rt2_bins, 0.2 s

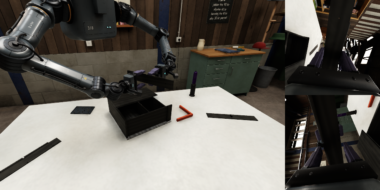R 410 -10 303, 0 100 0, 1 0 -100, 68. L 457 11 303, 0 -100 -8, -1 -8 100, 53. Base. Camera 866 -586 581, -55 69 -46, 79 61 -2

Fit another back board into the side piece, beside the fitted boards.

0 128 110 128 128 128 128 70 123 128 119 142 140 128 141 128 128 128
